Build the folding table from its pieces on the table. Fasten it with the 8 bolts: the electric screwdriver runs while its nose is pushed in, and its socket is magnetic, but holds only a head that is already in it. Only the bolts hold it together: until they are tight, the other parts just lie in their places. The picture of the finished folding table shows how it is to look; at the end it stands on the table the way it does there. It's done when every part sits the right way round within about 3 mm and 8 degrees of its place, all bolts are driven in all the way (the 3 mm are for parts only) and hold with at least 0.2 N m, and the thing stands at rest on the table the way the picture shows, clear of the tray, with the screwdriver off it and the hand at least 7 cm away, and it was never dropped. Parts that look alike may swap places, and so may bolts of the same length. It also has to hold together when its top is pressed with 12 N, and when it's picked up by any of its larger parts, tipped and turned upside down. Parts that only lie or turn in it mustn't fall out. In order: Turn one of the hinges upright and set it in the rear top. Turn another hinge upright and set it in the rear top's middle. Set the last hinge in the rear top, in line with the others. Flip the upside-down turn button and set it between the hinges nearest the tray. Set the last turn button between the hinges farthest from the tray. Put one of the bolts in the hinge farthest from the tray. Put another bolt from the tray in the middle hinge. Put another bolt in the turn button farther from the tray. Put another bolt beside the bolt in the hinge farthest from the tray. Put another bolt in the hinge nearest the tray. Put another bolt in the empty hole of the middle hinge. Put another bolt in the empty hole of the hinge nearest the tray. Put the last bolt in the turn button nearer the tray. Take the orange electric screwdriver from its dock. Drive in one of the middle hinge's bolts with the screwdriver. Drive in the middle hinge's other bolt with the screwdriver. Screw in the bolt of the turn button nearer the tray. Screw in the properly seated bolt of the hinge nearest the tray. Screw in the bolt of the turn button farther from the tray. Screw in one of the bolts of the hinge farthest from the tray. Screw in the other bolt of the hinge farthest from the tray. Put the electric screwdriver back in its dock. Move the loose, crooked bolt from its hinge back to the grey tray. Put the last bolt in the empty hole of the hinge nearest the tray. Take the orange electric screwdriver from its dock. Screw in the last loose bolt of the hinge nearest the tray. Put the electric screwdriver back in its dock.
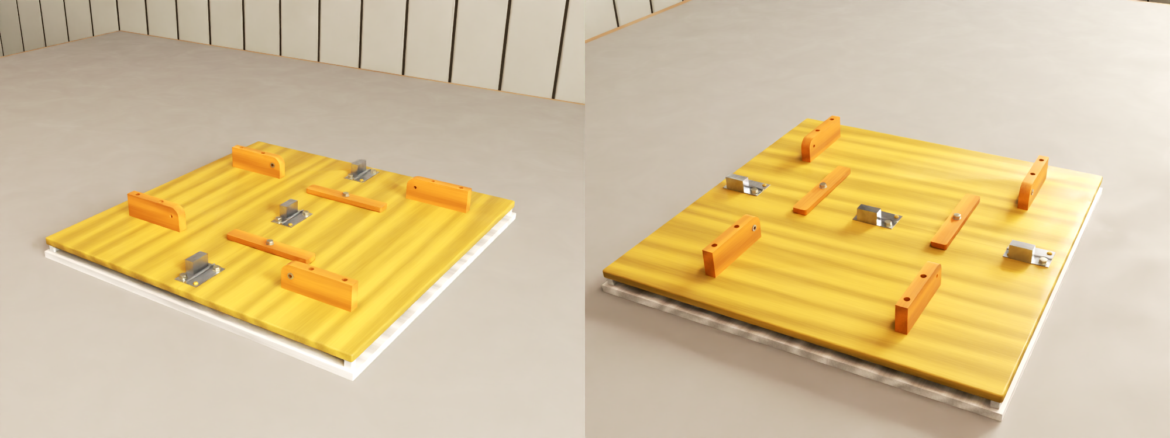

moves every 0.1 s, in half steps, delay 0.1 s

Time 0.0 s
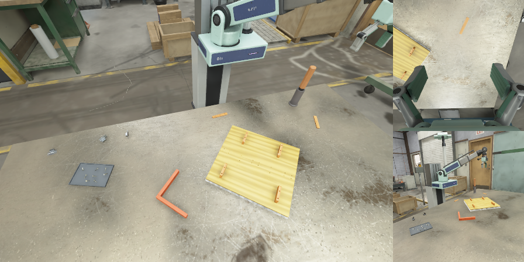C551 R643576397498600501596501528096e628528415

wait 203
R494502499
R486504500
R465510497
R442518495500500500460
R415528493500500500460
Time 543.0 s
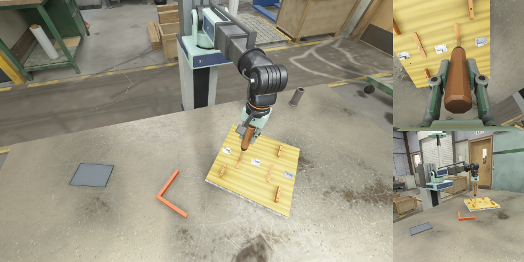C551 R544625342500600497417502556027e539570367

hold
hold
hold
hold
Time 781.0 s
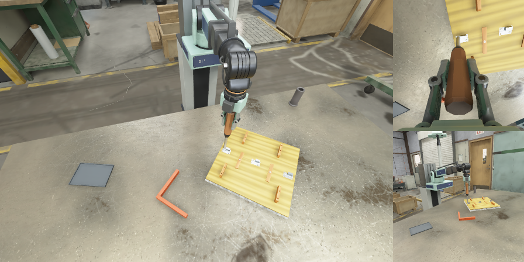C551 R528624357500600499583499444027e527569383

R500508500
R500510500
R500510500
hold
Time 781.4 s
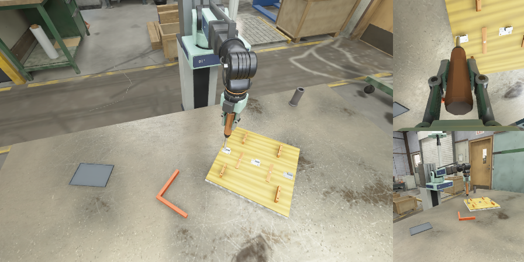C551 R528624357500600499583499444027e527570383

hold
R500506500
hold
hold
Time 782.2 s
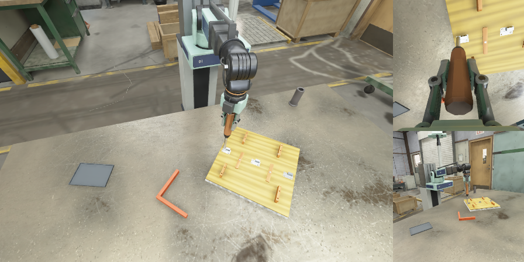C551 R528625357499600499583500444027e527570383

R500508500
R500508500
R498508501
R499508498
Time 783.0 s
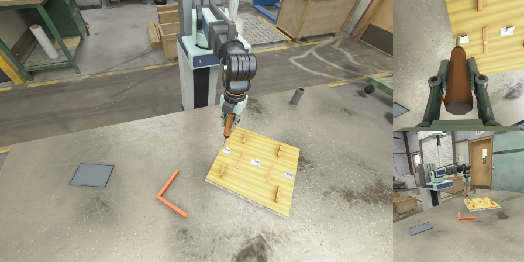C551 R528626357500600500583500444027e527571383

hold
hold
hold
R502510499
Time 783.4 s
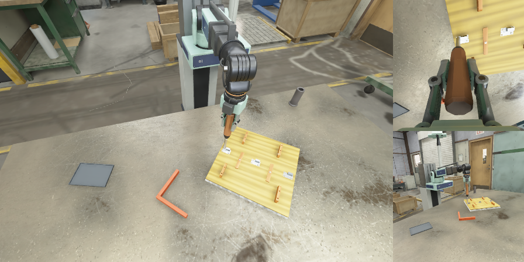C551 R528626357500600500583500444027e527571383

hold
hold
hold
hold
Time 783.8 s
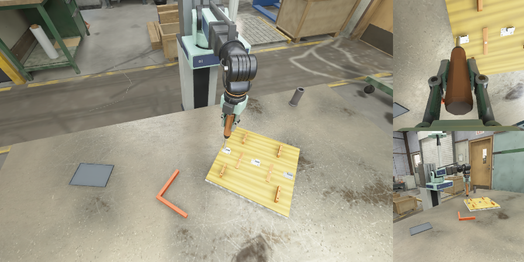C551 R528626357499600500583500444027e527571383

hold
R499510498
hold
hold
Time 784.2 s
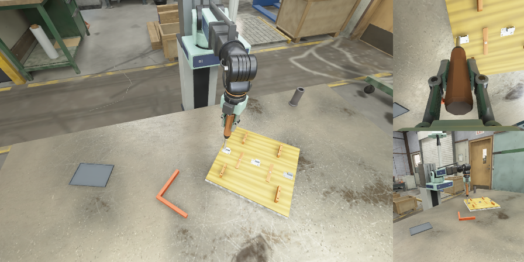C551 R528626357499600500583500444027e527571383

hold
hold
hold
R502510499
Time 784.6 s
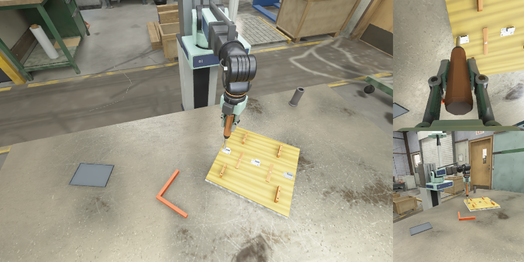C551 R528626357500600500583500444027e527571383

hold
hold
hold
hold
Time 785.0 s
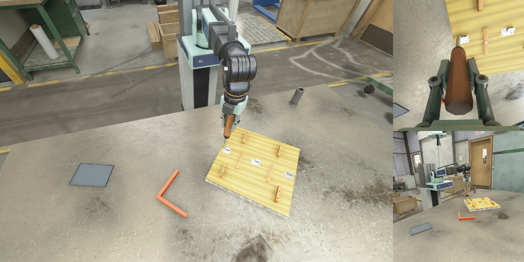C551 R528626357499600500583500444027e527571383

hold
hold
hold
R500510500
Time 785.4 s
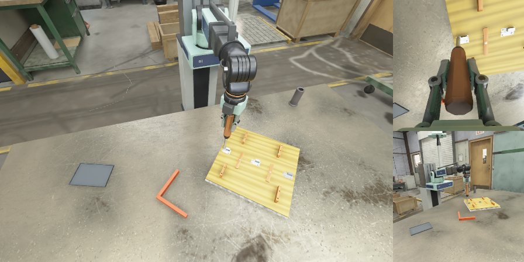C551 R528626357499600500583500444027e527571383

hold
hold
hold
hold
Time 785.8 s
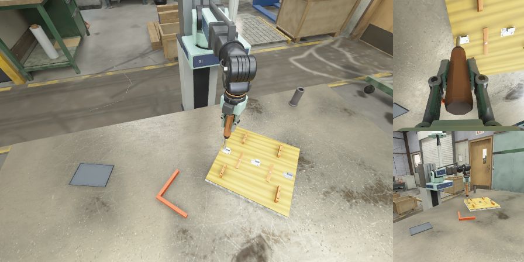C551 R528626357500600499583500444027e527571383

hold
hold
hold
R501510497
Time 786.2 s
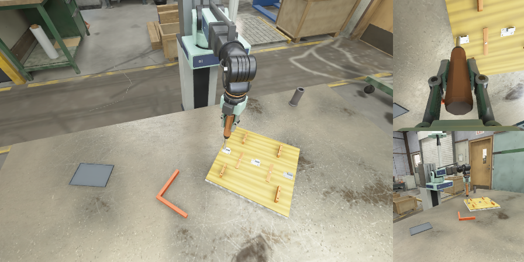C551 R528627357500600499583500444027e527571383

hold
hold
hold
hold
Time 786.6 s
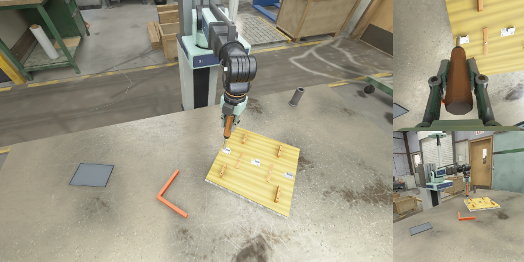C551 R528627357500600500583500444027e527571383

hold
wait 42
R500506500500496500500
R500502500500492500500
R500500500
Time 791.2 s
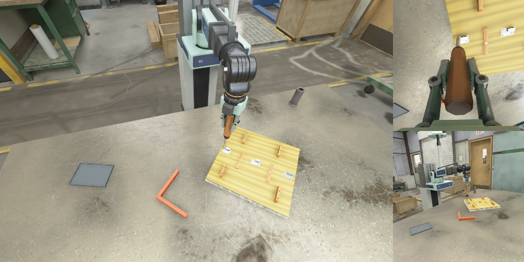C551 R528626357500600500583500445027e527571383

R500498500
hold
R500490500
R500450500
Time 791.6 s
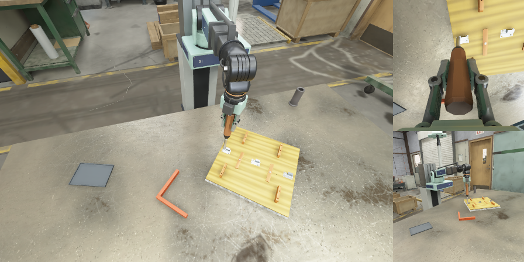C551 R528626357500600500585500447027e527570383

R500420500
R500424500
R500454500
hold
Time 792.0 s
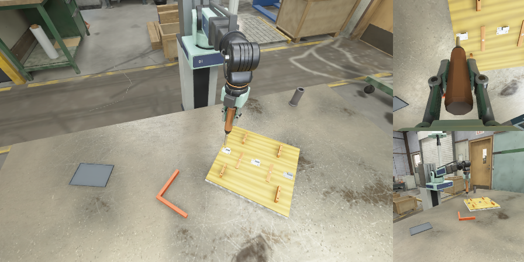C551 R528616357500600500585500447027e527562383

hold
R500498500
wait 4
R500498500
R500496500
R501492502
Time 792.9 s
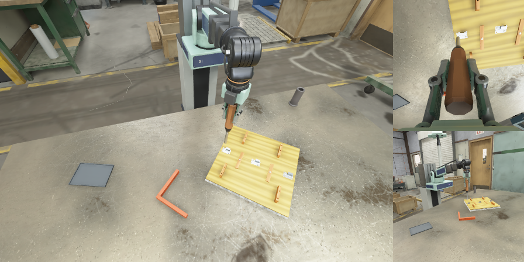C551 R528615357500600500585500447027e527561382

R504488502
R513482508
R526476519
R545472533
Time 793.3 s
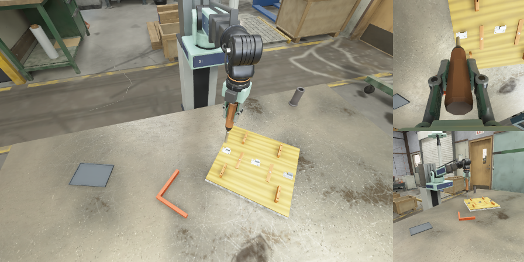C551 R529613357500600500585500447027e528560383

R566470550
R585472562
R597474573500502500500
R605476577
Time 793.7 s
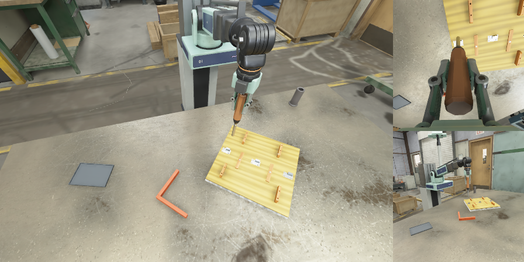C551 R540608365499600499585500447027e538556392

R607476581
R608478583
R608480583
R607482581
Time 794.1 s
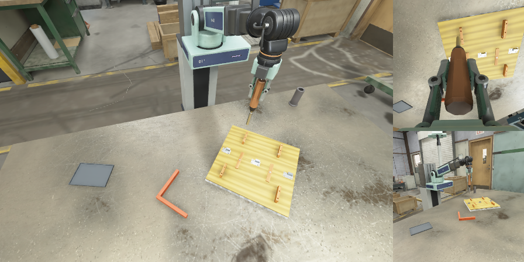C551 R557605378499600499584501446027e552554404

R609484580502502499500
R608482578
R609482580
R609484580
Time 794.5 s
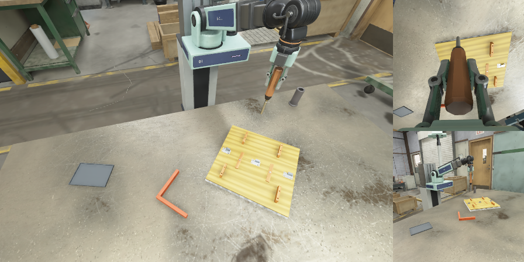C551 R575602391499600499584501445027e566552415

R610486581
R611488580
R610490581
R610490581502502499500
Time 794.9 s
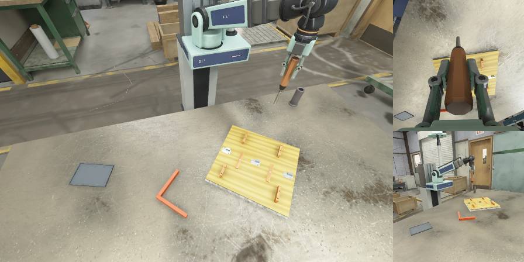C551 R593600404499600499584501445027e581550425

R610490581
R611490580
R611490580
R609494580
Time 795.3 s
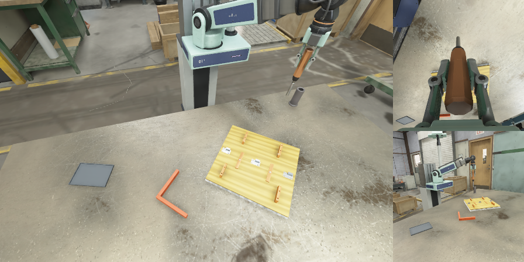C551 R610599417499600500583501445027e596549435

R604496576
R594502568
R576506555501502497500
R555512541
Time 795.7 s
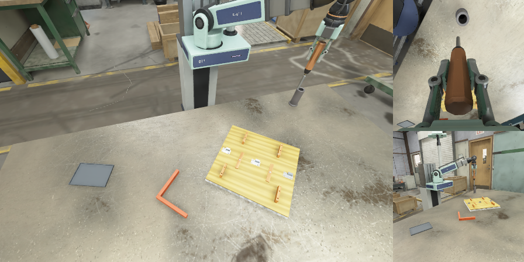C551 R627599429499600499583501444027e609549444

R532514524
R518514512500500500500
R508510505
R503514501
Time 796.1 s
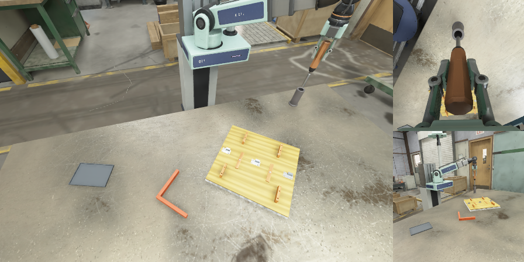C551 R632601433499600500583500444027e613551446

R500522500
R500536500
R497548499
R497556499
